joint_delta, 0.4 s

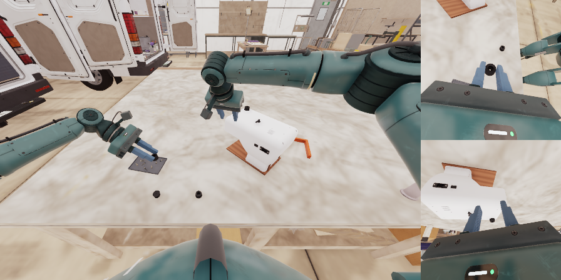R joints 108 13 -102 81 79 -90 -89, 572 -69 247, 42 -26 -87, 43 90 -7, 42. L joints 66 60 -69 90 126 -73 105, 467 209 150, -8 -76 -64, -100 9 1, 24. Torso joints 338. Base. Head 0 40. Camera 114 0 515, 77 0 -64, 0 -100 0

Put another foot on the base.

R468491523597563508538500 L574391477480439575661476 T501 B500500500
